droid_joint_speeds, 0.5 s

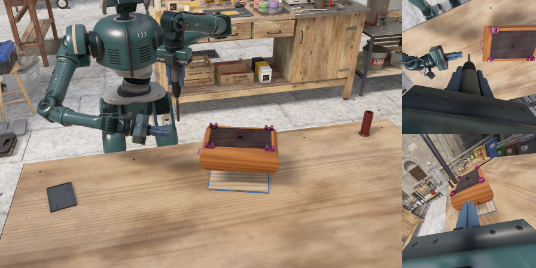R joints 53 23 -67 86 -65 29 -46, 510 103 218, 17 96 -20, 94 -22 -25, 2. L joints 114 27 -90 73 108 -106 16, 514 149 422, 0 0 -100, 54 84 0, 32. Torso joints 410. Base. Camera 1783 12 994, -84 15 -53, 19 98 -3

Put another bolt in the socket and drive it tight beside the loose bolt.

[-0.14, -0.21, 0.18, -0.09, 0.00, 0.01, -0.57, 1.00, 0.00, 0.00, 0.00, 0.00, 0.00, 0.00, 0.00, 1.00, 0.000, 0.000, 0.000, 0.000]
